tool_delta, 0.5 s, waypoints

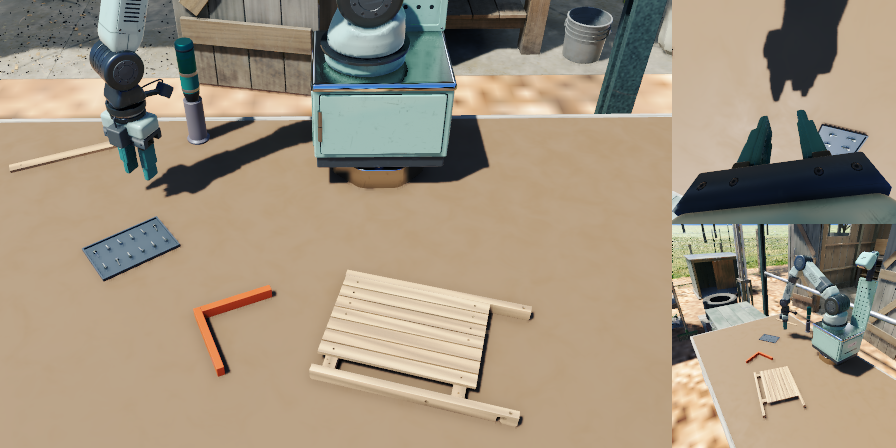R -376 850 1100, 0 100 0, 88 0 -47, 36. Camera 915, 0 67 74, 100 0 0

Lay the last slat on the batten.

R536312515500501568499
